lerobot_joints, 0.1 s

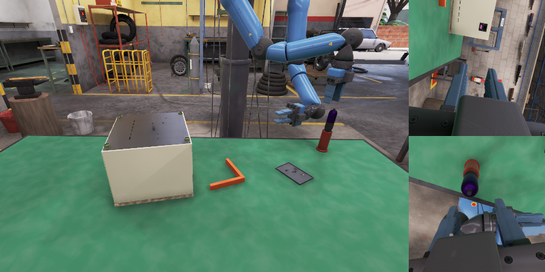R joints -39 30 75 0 -106 30, 491 118 237, -1 -1 -100, 16 -99 0, 52. L joints -7 5 51 94 -84 -34, 387 -48 138, 0 -100 -1, -1 -1 100, 28. Torso joints 802. Base. Camera 1082 -667 492, -83 32 -46, 35 94 1
{"right_j1.pos": -39.1, "right_j2.pos": 30.2, "right_j3.pos": 75.3, "right_j4.pos": 0.0, "right_j5.pos": -105.9, "right_j6.pos": 30.0, "right_grip.pos": 55, "left_j1.pos": -7.4, "left_j2.pos": 4.9, "left_j3.pos": 51.3, "left_j4.pos": 94.1, "left_j5.pos": -83.9, "left_j6.pos": -34.1, "left_grip.pos": 29, "t1.pos": 801.9, "forward.pos": 0.0, "left.pos": 0.0, "turn_left.pos": 0.0}

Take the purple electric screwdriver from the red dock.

{"right_j1.pos": -39.7, "right_j2.pos": 30.7, "right_j3.pos": 74.4, "right_j4.pos": 0.3, "right_j5.pos": -105.2, "right_j6.pos": 30.4, "right_grip.pos": 56, "left_j1.pos": -7.4, "left_j2.pos": 4.9, "left_j3.pos": 51.2, "left_j4.pos": 94.2, "left_j5.pos": -83.9, "left_j6.pos": -34.2, "left_grip.pos": 29, "t1.pos": 801.9, "forward.pos": 0.0, "left.pos": -0.1, "turn_left.pos": 0.0}
